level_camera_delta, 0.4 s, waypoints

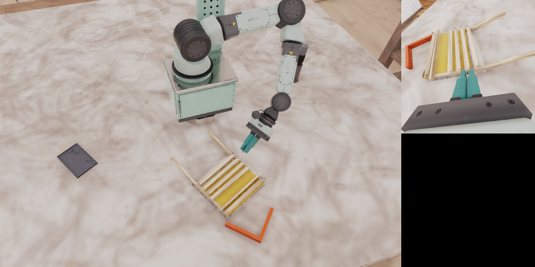R 176 944 675, -57 62 -53, -68 0 74, 6. Camera 1010, 0 78 62, 100 0 0

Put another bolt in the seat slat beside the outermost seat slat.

R500501500500500500505
